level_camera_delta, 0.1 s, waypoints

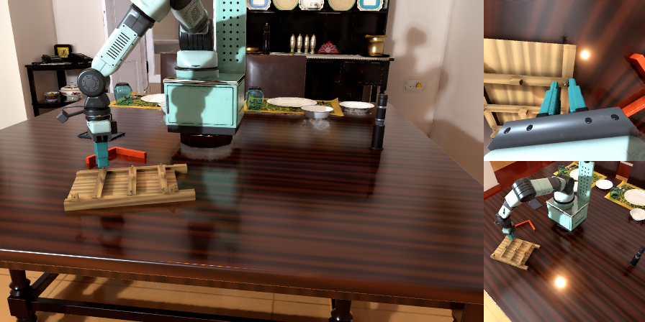R -388 378 1072, -1 100 0, -46 0 89, 20. Camera 429, 0 33 94, 100 -1 0

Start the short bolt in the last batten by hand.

R500500500500434500500
